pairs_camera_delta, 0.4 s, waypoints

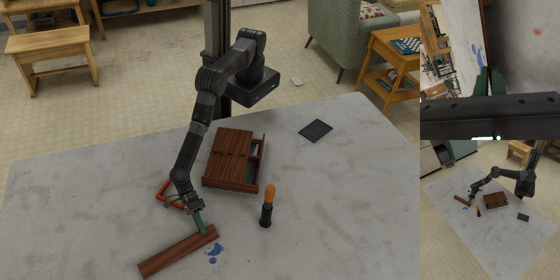R -28 341 1272, 40 91 -11, -24 22 94, 6. Base. Camera 1172, -3 -70 -71

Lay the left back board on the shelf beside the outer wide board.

position x=+3 y=-2 z=-4 rotation rx=+0.5 ry=+0.5 rz=+0.2 grip=-5 | base forward=+0 left=+0 turn_left=+0.0
